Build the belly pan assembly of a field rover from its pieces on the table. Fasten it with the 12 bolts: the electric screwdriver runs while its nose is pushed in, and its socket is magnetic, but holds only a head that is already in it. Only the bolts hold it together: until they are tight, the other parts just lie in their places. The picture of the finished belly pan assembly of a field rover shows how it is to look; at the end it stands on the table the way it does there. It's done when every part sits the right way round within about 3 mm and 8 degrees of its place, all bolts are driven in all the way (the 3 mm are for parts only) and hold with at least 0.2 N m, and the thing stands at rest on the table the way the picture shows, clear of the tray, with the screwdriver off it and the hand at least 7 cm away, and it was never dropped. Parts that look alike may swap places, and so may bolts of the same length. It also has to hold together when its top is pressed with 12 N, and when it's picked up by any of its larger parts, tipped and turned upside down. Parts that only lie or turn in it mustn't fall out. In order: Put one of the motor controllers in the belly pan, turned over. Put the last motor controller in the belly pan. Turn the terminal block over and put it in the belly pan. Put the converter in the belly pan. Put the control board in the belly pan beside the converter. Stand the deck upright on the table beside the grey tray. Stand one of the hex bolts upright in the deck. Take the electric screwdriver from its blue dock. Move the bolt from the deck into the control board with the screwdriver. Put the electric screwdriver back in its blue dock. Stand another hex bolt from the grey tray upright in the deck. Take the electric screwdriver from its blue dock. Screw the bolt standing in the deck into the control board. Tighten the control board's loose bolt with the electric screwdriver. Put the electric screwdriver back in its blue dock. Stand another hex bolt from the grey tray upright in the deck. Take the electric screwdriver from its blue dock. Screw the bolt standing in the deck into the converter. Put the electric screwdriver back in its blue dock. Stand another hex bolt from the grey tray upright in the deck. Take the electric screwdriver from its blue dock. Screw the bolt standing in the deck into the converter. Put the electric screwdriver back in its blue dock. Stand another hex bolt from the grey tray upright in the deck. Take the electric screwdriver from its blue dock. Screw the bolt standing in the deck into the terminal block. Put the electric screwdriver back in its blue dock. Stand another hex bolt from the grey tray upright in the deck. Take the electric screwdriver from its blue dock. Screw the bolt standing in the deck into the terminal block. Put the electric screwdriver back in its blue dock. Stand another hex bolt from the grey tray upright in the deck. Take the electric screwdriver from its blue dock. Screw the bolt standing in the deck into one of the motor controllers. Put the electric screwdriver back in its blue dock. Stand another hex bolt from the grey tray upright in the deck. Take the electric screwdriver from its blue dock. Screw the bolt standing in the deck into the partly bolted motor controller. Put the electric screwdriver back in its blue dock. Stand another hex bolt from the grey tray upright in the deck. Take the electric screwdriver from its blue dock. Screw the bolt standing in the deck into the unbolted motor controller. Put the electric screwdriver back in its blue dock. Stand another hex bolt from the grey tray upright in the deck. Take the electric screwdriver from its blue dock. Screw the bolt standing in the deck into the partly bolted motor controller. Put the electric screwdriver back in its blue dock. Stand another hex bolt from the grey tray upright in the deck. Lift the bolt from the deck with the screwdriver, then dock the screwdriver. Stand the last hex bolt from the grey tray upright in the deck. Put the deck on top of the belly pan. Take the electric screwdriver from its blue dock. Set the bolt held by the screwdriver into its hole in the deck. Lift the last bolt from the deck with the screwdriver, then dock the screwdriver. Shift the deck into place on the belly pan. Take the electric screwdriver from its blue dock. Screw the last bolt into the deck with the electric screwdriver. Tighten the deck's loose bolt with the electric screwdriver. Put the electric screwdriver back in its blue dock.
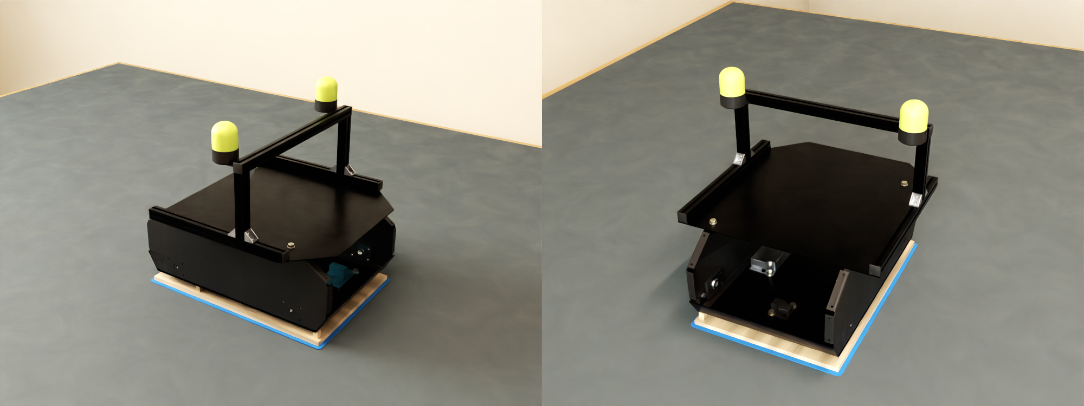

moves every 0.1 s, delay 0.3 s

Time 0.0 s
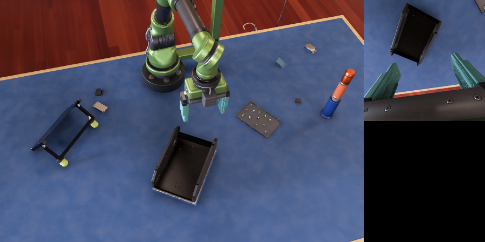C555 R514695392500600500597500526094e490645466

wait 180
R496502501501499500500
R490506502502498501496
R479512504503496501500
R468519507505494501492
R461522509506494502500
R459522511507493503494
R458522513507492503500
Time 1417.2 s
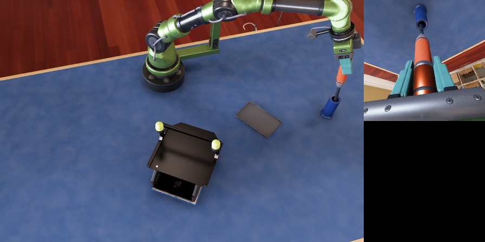C555 R633710447542590487529500596034e532664468

R507518498502500506500
R505516498501500505500
R504513498501500504500
R503511499
R503510499500500502500
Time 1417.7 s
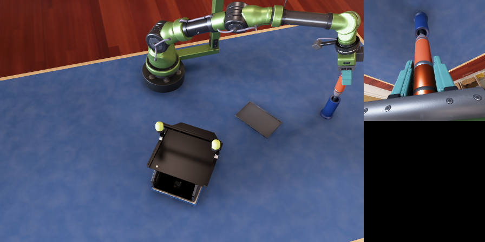C555 R637722446532594490529500596034e542675468

R503510500501500502500
R502508500
R501505499500500501500
R501502500
hold
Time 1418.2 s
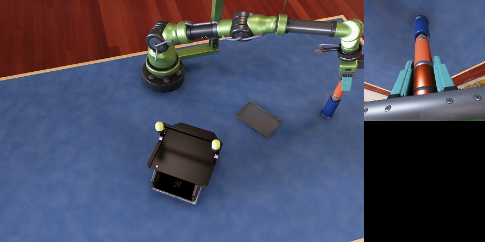C555 R638728446528596492528500596034e548685469

hold
hold
hold
R500500500500500500518
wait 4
R500500500
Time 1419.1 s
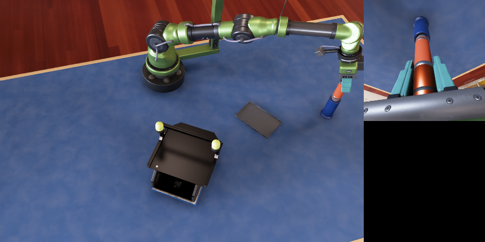C555 R639730446527596492528500596034e549687470

R500498500
R501492500
R501489500e513528510
R500494501
hold
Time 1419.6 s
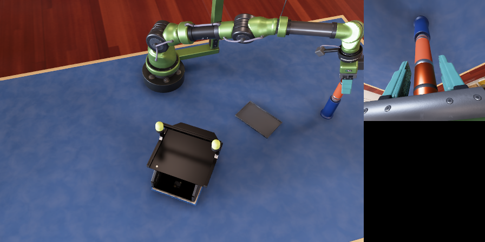C555 R639729446527596492529500596052e549688470

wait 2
R499499500
R495488501e494484497
R491473501
R488468503
R487472504
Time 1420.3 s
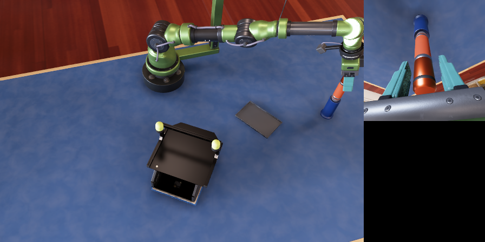C555 R639726446527596492528500596052e552694472

R491483503
R497494501500501500500
hold
hold
hold
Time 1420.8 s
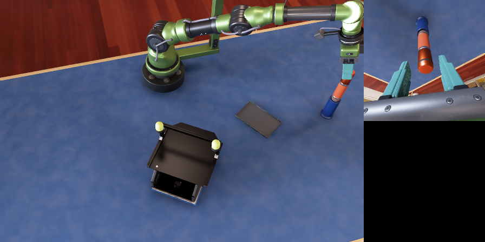C555 R633712448527596492528500596052e546680471

hold
hold
hold
hold
hold
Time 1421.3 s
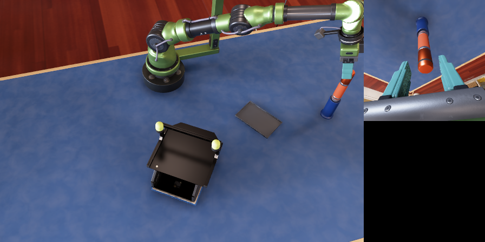C555 R633712448527596492529500596052e546680472

hold
hold
hold
hold
hold
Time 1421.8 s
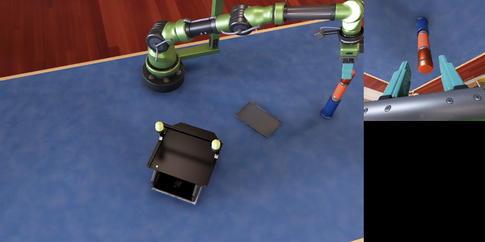C555 R633712448527596492529500596052e546680472

done
